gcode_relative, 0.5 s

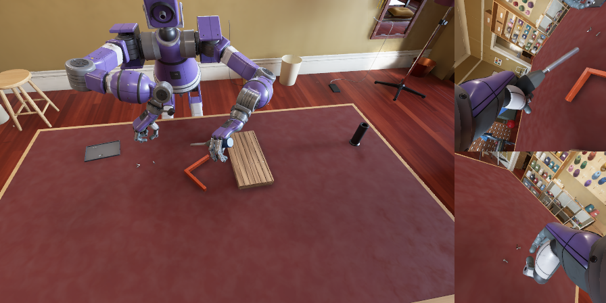R 484 -117 108, -1 0 -100, 34 -94 0, 2, tips 18 34 106, 18 59 108, 6 43 74, -10 40 66. L 670 171 168, 51 -4 -86, -37 89 -27, 0, tips 18 -67 114, 21 -74 125, 5 -42 121, -13 -61 121. Base. Camera 1219 94 789, -67 11 -73, 15 99 2

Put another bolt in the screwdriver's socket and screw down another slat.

T1 G91 G1 X0.9 Y-5.8 Z-70.5 A-0.1 B0.0 C-0.5 S2.3
